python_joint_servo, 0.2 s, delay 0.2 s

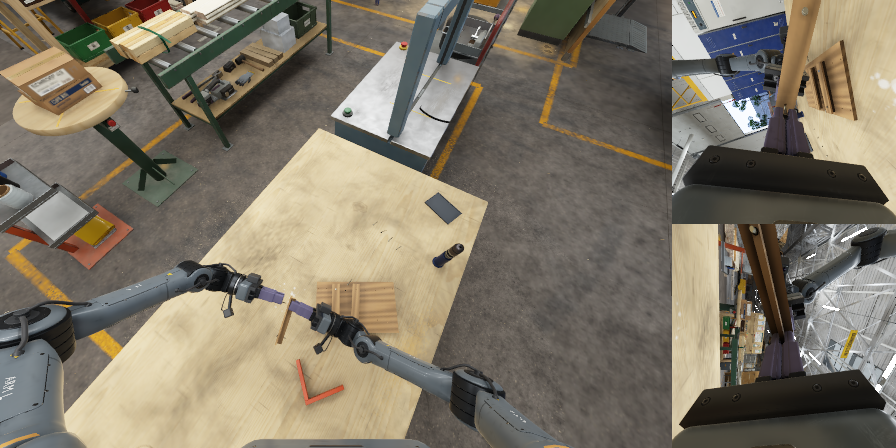R joints 8 15 -76 68 17 47 88, 301 136 165, 37 89 27, -46 -8 89, 5. L joints 51 55 -104 83 -25 60 81, 322 181 181, -26 -94 -22, 46 8 -88, 6. Torso joints 577. Base. Head 0 64. Camera 222 0 929, 44 0 -90, 0 -100 0
right.servo_j([0.134, 0.257, -1.322, 1.191, 0.292, 0.819, 1.528])
right.gripper.move(0.005)
left.servo_j([0.887, 0.954, -1.815, 1.444, -0.430, 1.049, 1.413])
left.gripper.move(0.006)
torso.move(0.577)
base.move(0.000, 0.000, 0.000)
head.move(0.002, 1.118)

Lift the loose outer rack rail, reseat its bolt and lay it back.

right.gripper.move(0.000)
left.servo_j([0.883, 0.953, -1.813, 1.447, -0.428, 1.043, 1.414])
left.gripper.move(0.000)
head.move(0.004, 1.118)
